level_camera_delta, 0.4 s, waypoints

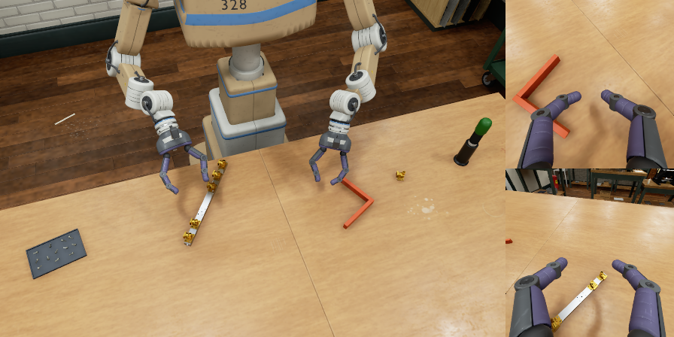R -159 945 638, 40 47 -79, -89 0 -45, 69, tips 0 -43 146, 0 43 146. L 231 1065 734, -18 75 -64, -97 -5 22, 30, tips 0 25 144, 0 -21 144. Base. Camera 1131, 1 81 59, 100 -1 0

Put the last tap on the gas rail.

R500500500500500500501t500500500i500500500 L654514548496494498512t500504502i500492503 B500500500
